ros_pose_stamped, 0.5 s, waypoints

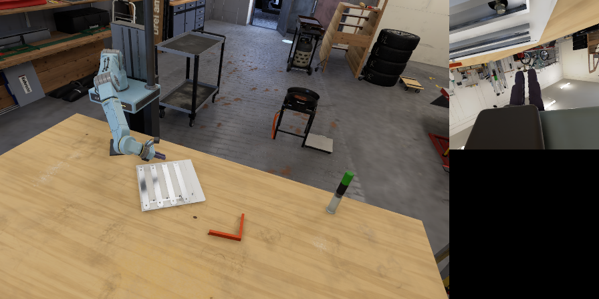R 473 566 838, -54 68 -49, -78 -62 0, 6. Base. Camera 1415 1100 1691, -79 -19 -58, -32 94 12
pose: {position: {x: 0.4729, y: 0.5656, z: 0.8377}, orientation: {x: -0.777, y: 0.377, z: 0.453, w: 0.219}}
gripper: {position: 0.0063}
base: {forward: 0.0000, left: 0.0000, turn_left: 0.000}

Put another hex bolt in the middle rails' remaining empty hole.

pose: {position: {x: 0.4738, y: 0.5681, z: 0.8060}, orientation: {x: -0.777, y: 0.377, z: 0.454, w: 0.219}}
gripper: {position: 0.0055}
base: {forward: 0.0000, left: -0.0001, turn_left: 0.000}
